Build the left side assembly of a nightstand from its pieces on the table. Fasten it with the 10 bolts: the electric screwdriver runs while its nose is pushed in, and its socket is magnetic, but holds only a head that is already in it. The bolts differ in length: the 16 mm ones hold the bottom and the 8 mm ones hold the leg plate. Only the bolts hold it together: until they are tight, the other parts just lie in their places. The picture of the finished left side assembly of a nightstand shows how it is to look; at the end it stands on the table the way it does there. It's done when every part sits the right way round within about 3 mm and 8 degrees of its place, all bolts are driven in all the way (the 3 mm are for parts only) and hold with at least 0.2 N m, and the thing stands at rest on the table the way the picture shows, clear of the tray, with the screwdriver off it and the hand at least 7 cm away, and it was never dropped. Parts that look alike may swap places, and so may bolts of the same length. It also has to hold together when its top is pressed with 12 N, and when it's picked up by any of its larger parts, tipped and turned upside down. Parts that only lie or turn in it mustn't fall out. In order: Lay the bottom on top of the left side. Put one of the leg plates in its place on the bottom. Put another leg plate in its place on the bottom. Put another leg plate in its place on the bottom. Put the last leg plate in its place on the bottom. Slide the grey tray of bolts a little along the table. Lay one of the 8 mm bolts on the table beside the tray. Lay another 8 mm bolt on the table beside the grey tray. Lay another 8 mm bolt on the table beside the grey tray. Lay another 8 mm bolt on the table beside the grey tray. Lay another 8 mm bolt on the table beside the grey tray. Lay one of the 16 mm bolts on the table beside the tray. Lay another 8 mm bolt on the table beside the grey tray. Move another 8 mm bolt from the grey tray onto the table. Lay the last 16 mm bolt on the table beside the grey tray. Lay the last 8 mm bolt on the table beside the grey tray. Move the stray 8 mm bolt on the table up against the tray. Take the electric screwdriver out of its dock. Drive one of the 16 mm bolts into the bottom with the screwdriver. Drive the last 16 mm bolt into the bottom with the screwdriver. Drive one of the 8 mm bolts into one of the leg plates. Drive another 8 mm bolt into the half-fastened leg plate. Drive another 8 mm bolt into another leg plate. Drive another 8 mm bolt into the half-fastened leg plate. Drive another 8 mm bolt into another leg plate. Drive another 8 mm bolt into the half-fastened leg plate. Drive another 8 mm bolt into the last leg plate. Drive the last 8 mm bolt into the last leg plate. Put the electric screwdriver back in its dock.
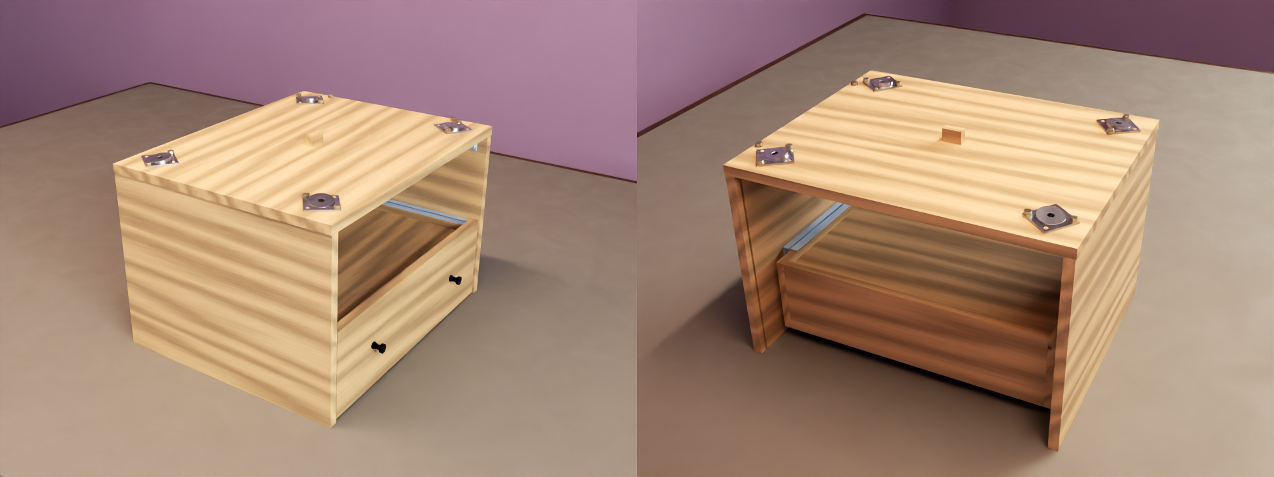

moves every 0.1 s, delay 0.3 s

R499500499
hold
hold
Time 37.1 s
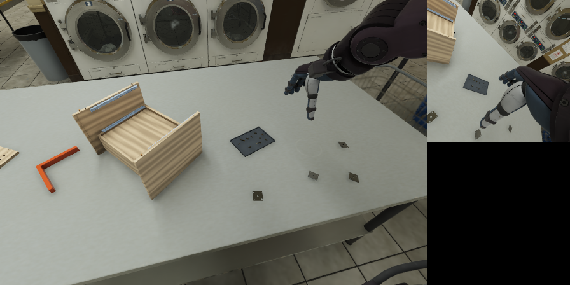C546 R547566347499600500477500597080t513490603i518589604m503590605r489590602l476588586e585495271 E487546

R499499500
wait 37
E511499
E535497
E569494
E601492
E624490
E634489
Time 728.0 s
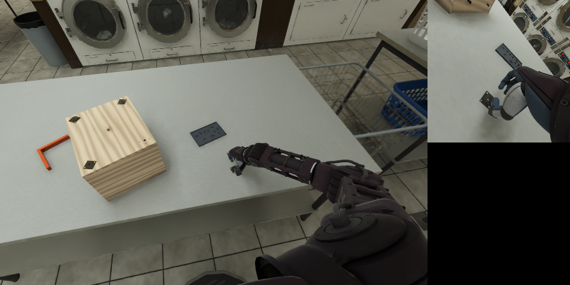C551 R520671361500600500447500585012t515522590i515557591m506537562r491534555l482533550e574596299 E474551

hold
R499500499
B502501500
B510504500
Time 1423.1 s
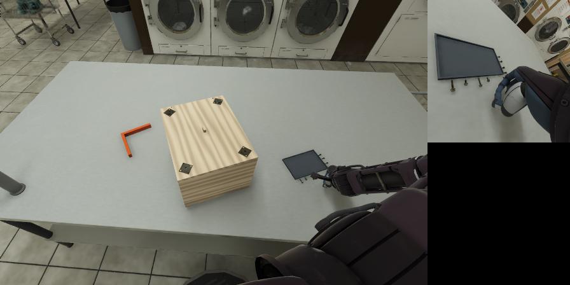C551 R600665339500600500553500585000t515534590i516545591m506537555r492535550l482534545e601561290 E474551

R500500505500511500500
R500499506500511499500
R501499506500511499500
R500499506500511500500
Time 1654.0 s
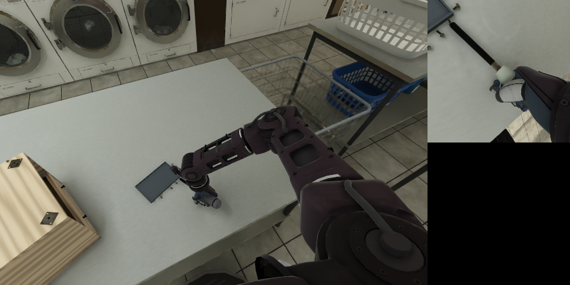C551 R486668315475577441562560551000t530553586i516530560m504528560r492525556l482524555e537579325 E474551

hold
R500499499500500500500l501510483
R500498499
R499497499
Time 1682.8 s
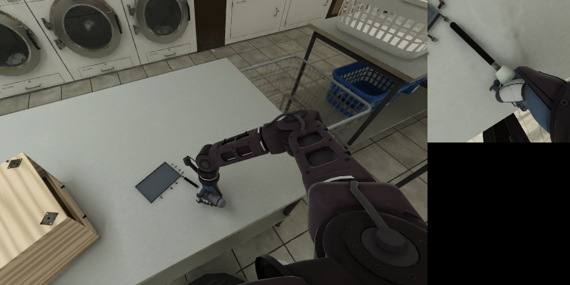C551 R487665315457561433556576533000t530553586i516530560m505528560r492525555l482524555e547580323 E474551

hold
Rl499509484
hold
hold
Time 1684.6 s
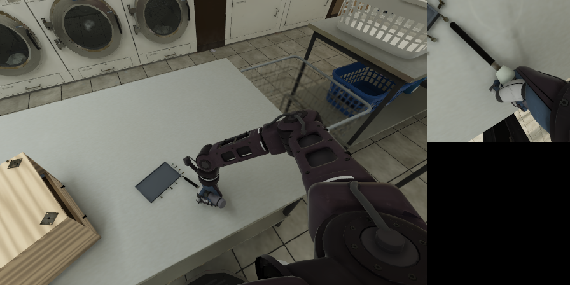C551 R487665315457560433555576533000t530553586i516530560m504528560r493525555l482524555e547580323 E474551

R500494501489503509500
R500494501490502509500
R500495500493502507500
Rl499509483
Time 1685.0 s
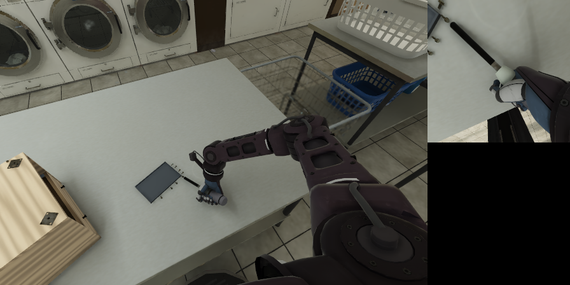C551 R487663315448544427546587519000t530553586i517530560m504528560r493525555l483524555e550582322 E474551

Ri501509485
hold
Rr498511491
hold
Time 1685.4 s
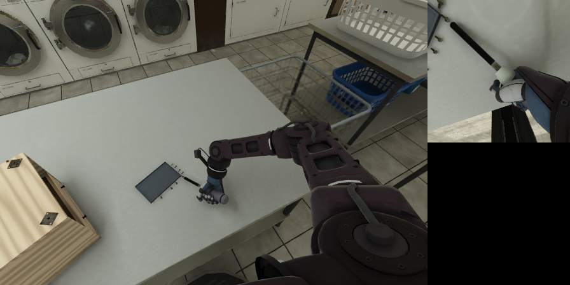C551 R487661316443533425539591511000t530553586i517530560m504528560r493525555l482524555e552584320 E474551

hold
hold
Rm500508488
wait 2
R499499500
R498500501
R496500502
R496500501
R497500501
Rm501508488l500510484
R499500500
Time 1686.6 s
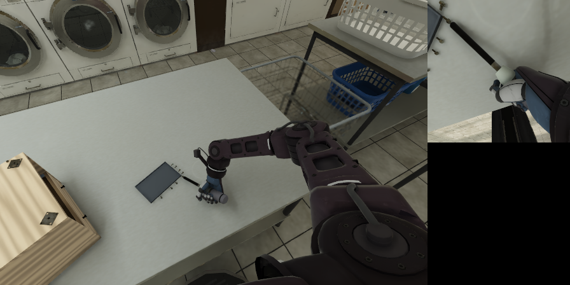C551 R486661316443533425539591511000t530553586i516530560m504528560r492525555l482524555e551585320 E474551

Rr499511491
hold
hold
Rm500508488
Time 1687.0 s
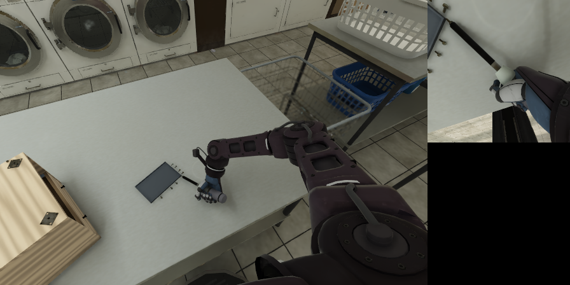C551 R486662317443533425539591511000t530553586i516530560m505528560r492525555l482524555e550585320 E474551

hold
hold
hold
Rm499508488
R499499500
R498499500
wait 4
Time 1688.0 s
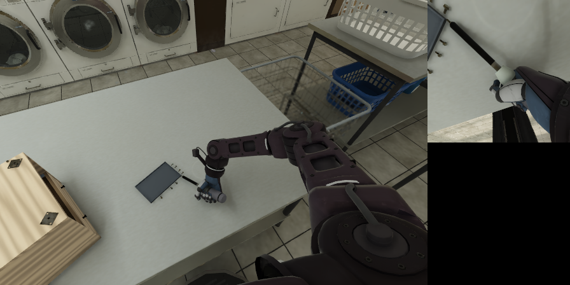C551 R485662317443533425539591511000t530553586i516530560m504528560r493525555l482524555e550585320 E474551

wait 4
R499499500499499500500m500508488
R498498500497501503500
R497497500494503506500
R497496501492504507500
R498496501492504506500
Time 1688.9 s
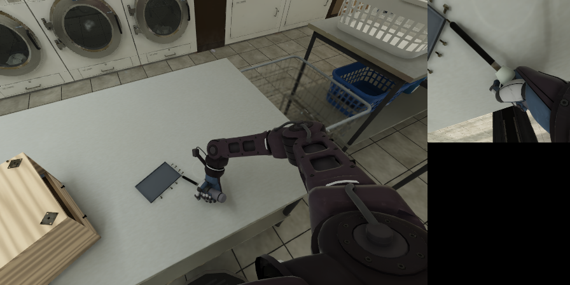C551 R485662317443532424539592510000t530553586i516530560m504528560r493525555l482524555e550585320 E474551

R498497501495502504500
hold
R499498499m501508488l499509484
R499498499
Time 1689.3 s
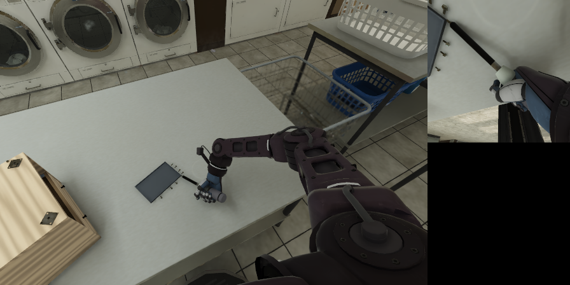C551 R485660318436519425530595498000t530553586i516530560m504528560r493525555l482524555e551588319 E474551

R499498499
R499498499
R500499499
R502500498m500508488
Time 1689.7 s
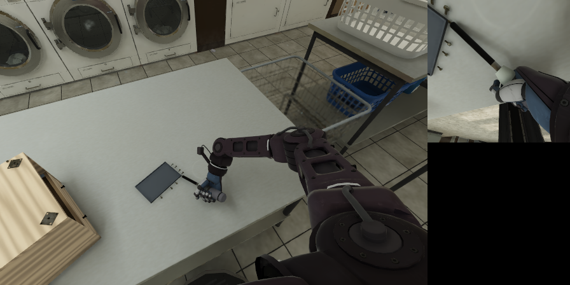C551 R484659318436518425530595497000t530553586i516530560m505528560r493525555l482524555e551588318 E474551

R504499496
R505497494
Rl500509484
Rm499508488
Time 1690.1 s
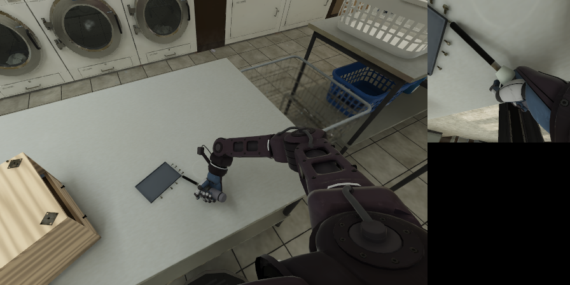C551 R485659317436517425530595497000t530553586i516530560m505528560r493525555l482524555e551588318 E474551

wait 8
Rm500508488
Rl500510483
hold
hold
hold
hold
hold
Rm501508488
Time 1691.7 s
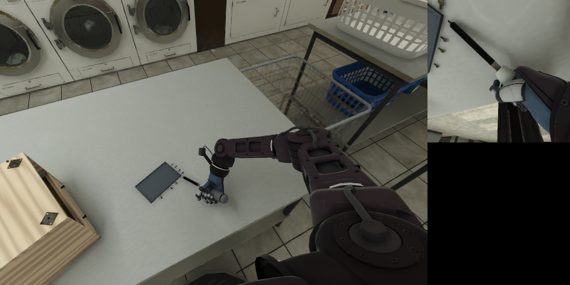C551 R486659316436517425530595497000t530553586i516530560m504528560r493525555l482524555e553588318 E474551

hold
hold
hold
Rr498510490
Rm500508488
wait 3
Rm499508488
Rr499511491
R500499499
R502496497
R505490495
R508483493
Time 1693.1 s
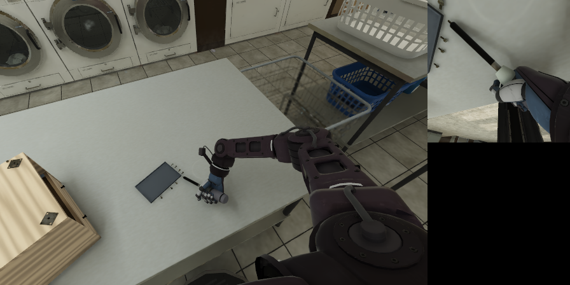C551 R486659316436517425530595497000t530553586i516530560m504528560r492525555l482524555e553588318 E474551

R508478492
R504475494503496501500e514483504
R498474498507490504500
R491476501511484507500
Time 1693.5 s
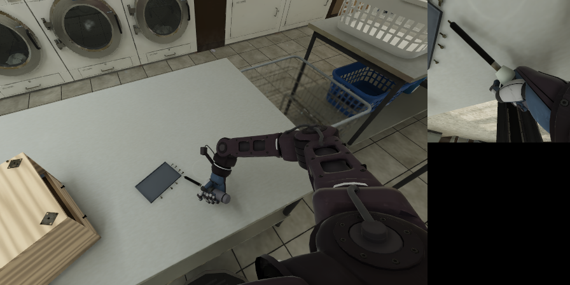C551 R488655315436518425530595497000t530553586i516530560m504528560r493525555l482524555e557585318 E474551

R485478504514479509500i502509485m500508488
R483479505517476510500
R483479505517476510500
R483478505517476510500
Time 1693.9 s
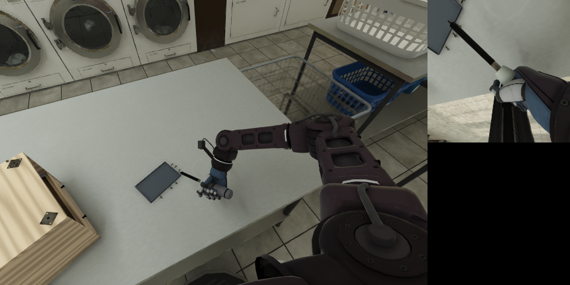C551 R488645314445521419524597509000t530553586i516530560m504528560r493525555l482524555e560579320 E474551

R483478505517476511500e487486509
R483478504517476511500
R482479504517477510500l500509484
R482479505518477509500i501509485m501508488
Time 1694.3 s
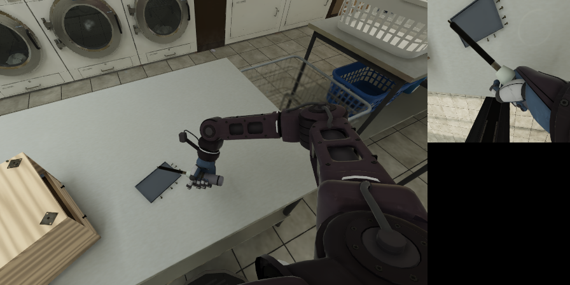C551 R482637316471535411501593537000t530553586i517530560m504528560r493525555l482524555e555575324 E474551

R482479506519477508500
R482478508519477508500
R482477509519477507500
R482478510520477507500
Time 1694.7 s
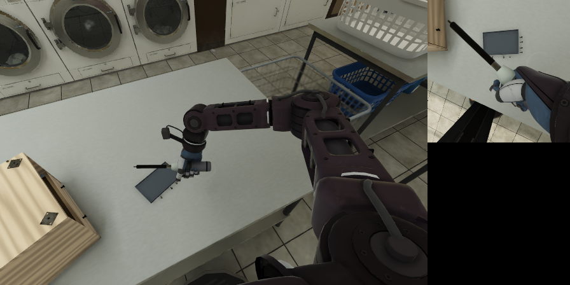C551 R476629318495555416472579554000t530553586i517530560m505528560r493525555l482524555e550569327 E474551

R482478510520477507500
R482478510520477508500m500508488e489484504
R483479510520477508500
R483479510520478507500
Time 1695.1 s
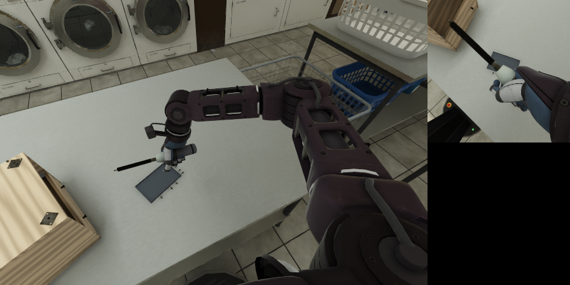C551 R469621323513576436445559559000t530553586i516530560m505528560r493525555l482524555e544564329 E474551

R481478511520478506500m499508488
R480479511522479504500
R479480512524481503500r498511492
R478479511524482503500l499509484
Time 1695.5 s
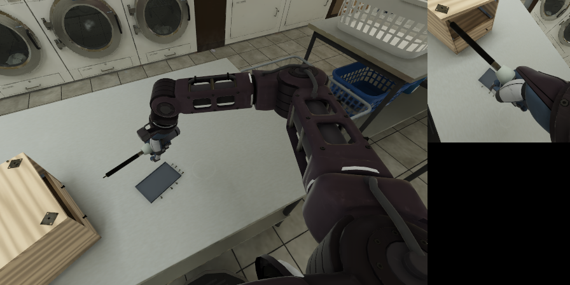C551 R462613328521592466421536549000t530553586i516530560m505528560r493525555l482524555e539558331 E474551

R478478511524482503500e489485501
R479479511525482503500r499511491
R478479512525481504500
R478480511524481503500
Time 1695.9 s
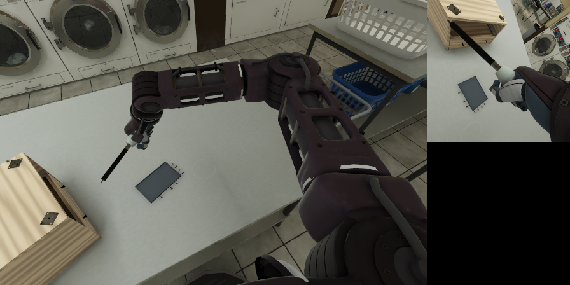C551 R454605335520598505407518532000t530553586i516530560m504528560r492525556l482524555e534553331 E474551

R480480511525482503500
R482480509526485502500m500508488
R484481506528489501500l500509483
R484481504529491500500
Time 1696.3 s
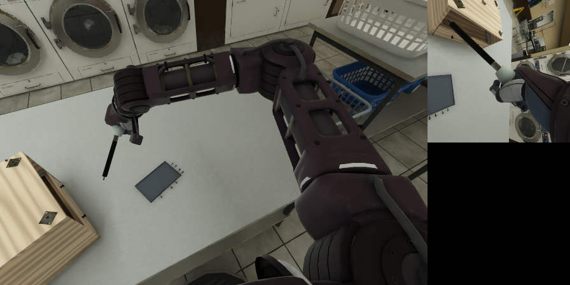C551 R444595342510590543401506510000t530553586i516530560m504528560r492525555l482524555e529547331 E474551

R485482503530491500500e489496499
R486482503530491500500
R488482503530492500500m501508488
R488482503529492500500
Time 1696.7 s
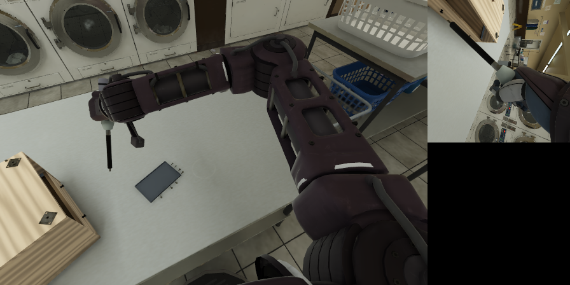C551 R437587347498565576400505493000t530553586i516530560m504528560r492525555l482524555e525545331 E474551

R487481504530492500500
R491486503522494500500e496500499
R496493500511497500500
R499497498m500508488l501510483
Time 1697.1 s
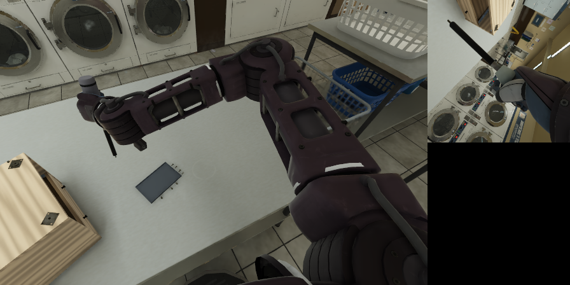C551 R431580350487527595402510484000t530553586i516530560m505528560r492525555l482524555e522547331 E474551

hold
R499499498499500500500
hold
R500499499499500500500
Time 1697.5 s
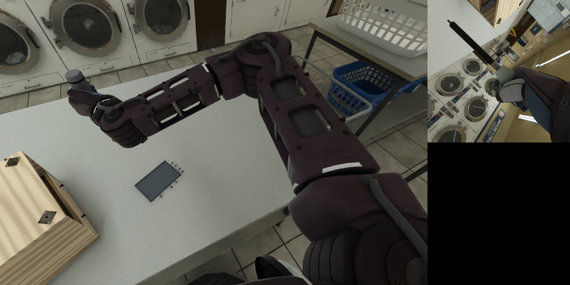C551 R429573352481507598403514481000t530553586i516530560m505528560r492525555l482524555e520544330 E474551

Rm499508488l500509483
R500499498
B500504500
B500512500
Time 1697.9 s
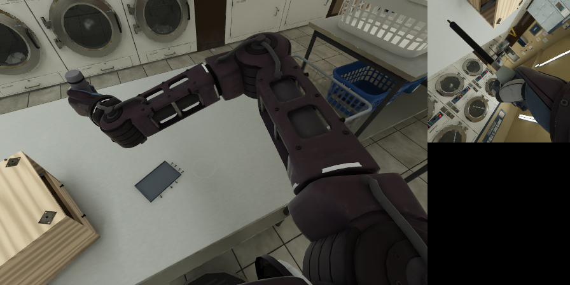C551 R429573352481508598403513481000t530553586i516530560m505528560r492525555l483524555e520545330 E474551

Rr499510490l499509484 B500521500
B500529500
B500537500
B500545500
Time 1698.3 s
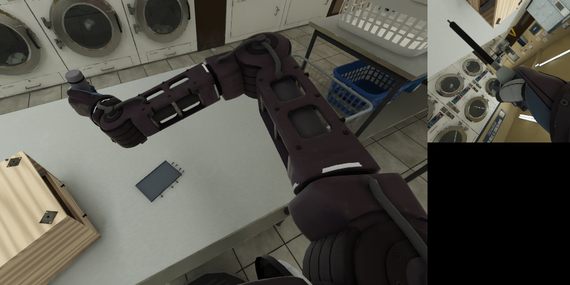C551 R428573351481508598403513480000t530553586i516530560m504528560r492525555l483524555e519545330 E474551

Rr499511491 B499551501
B499556501
Rm500508488 B500560500
B500564500
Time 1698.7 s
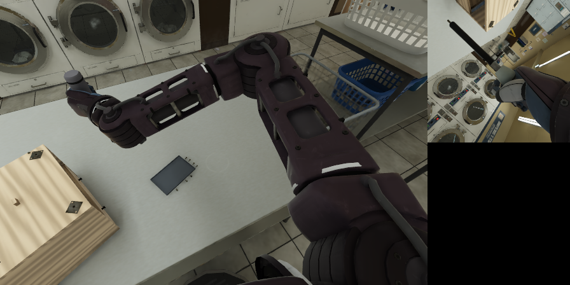C551 R428573351481508598403513480000t530553586i516530560m504528560r493525555l482524555e519545330 E474551

B500567500
B500569500
B499569500
Rl500510484 B499568501
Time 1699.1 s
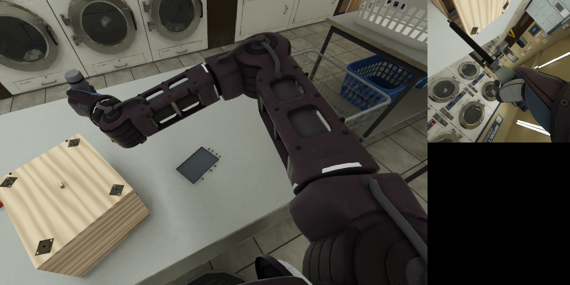C551 R428573351481508598403513480000t530553586i516530560m504528560r493525555l482524555e520545330 E474551

B500567501
B500564500
B500561500
Rm501508488 B499556500
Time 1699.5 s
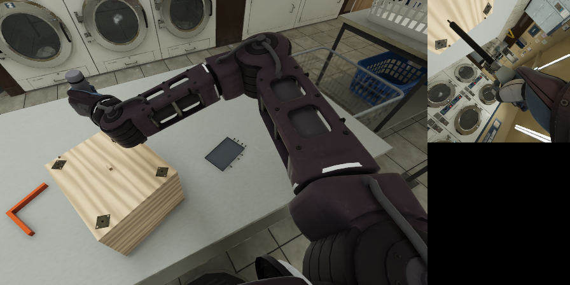C551 R429573352481508598403513481000t530553586i516530560m504528560r493525555l482524555e521545330 E474551

B499550500
B500543500
B500537501
B500528501
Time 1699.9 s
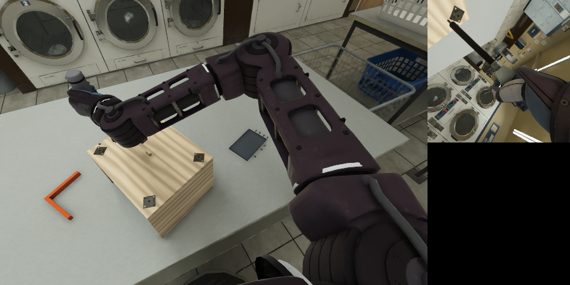C551 R429573352482508598403513481000t530553586i516530560m505528560r493525555l482524555e521545330 E474551

Rm500508488 B500520500
B500512500
hold
Rm499508488
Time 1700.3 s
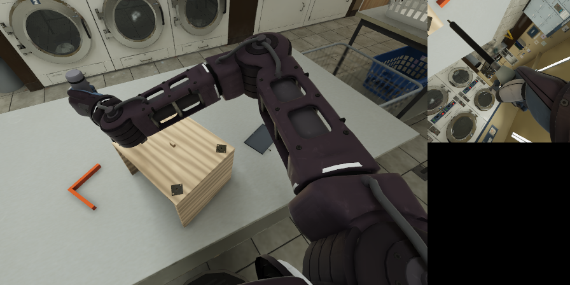C551 R429573352482508598403514481000t530553586i516530560m505528560r493525555l482524555e521545331 E474551

hold
hold
hold
hold
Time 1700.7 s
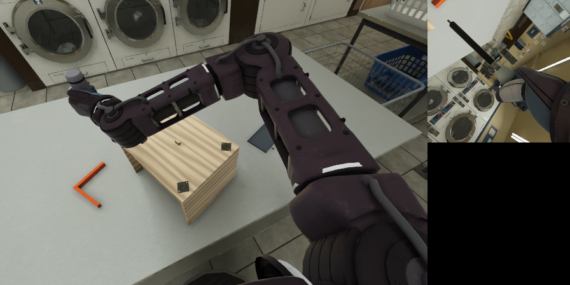C551 R429573352482508598403513481000t530553586i516530560m505528560r493525555l482524555e521545330 E474551

hold
hold
hold
hold
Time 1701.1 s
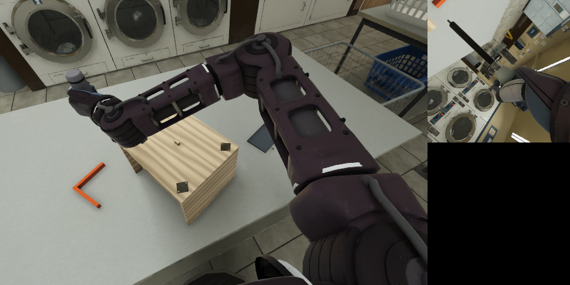C551 R429573352481508598403513481000t530553586i516530560m504528560r493525555l482524555e521545330 E474551

Rm500508488
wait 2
R500506500
R500519502
R500525502
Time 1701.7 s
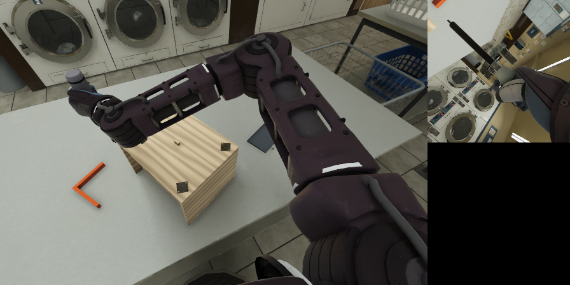C551 R429573352481508598403513481000t530553586i516530560m504528560r493525555l482524555e520545330 E474551

R499522500499500500500i502509485
R499514498
hold
hold
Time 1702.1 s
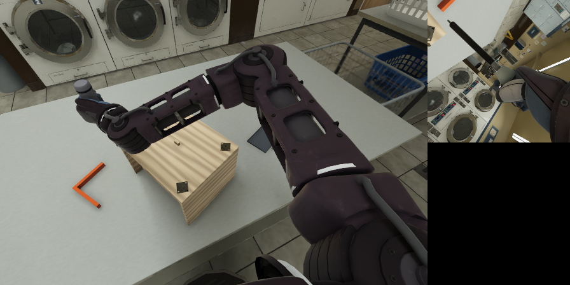C551 R429581353482508598403513481000t530553586i516530560m504528560r493525555l482524555e520550330 E474551

hold
R500499499
hold
Ri501509485r498511491
R500499498
